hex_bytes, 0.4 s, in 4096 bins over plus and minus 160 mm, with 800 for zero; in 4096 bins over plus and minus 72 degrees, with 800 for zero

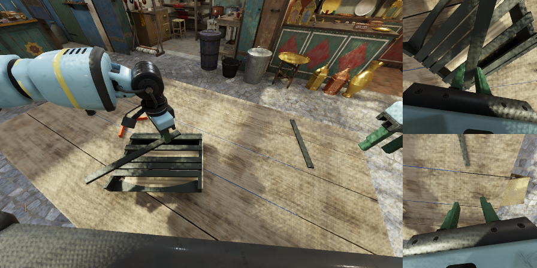R 462 286 207, 0 100 0, 99 0 -16, 46. L -128 365 306, 0 100 0, -60 0 80, 23. Base. Head 4 49. Camera 543, 0 75 66, 100 0 0

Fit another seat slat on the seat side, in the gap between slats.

80080080080080080095A6595FA8D38017F4ACCFFF800800800800800
